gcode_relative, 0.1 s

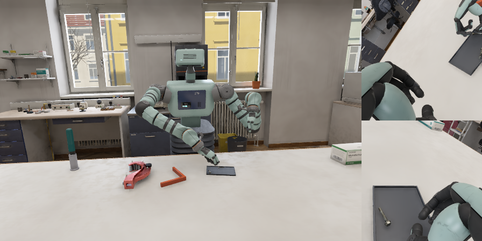R 493 71 40, -25 34 -91, 80 60 0, 2, tips 15 28 91, 15 50 92, 5 36 63. L 405 291 177, 0 0 -100, -94 34 0, 7, tips 15 -25 91, 15 -54 92, 5 -36 62. Base. Camera 1523 -144 515, -97 5 -22, 5 100 -3

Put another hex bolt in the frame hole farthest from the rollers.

T1 G91 G1 X-2.0 Y4.2 Z-1.6 A0.0 B0.0 C0.0 S2.5
